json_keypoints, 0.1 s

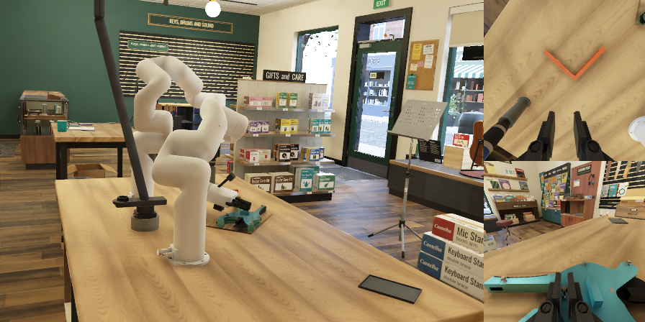R 392 -5 821, 71 -68 -21, -69 -72 -2, 8. L 431 431 963, 0 0 -100, -69 -72 0, 26. Camera -349 -1552 1293, 42 89 -17, 91 -41 6
{"right": {"points": [307.3, 75.9, 846.3, 402.0, 5.1, 821.4, 382.4, -15.4, 820.8]}, "left": {"points": [430.9, 430.7, 1082.8, 415.5, 414.0, 962.7, 447.5, 447.3, 962.9]}}

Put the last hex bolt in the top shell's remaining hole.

{"right": {"points": [307.3, 75.9, 844.3, 401.4, 4.4, 819.4, 383.0, -14.7, 818.8]}, "left": {"points": [430.9, 430.8, 1082.9, 415.5, 414.1, 962.8, 447.5, 447.4, 962.9]}}
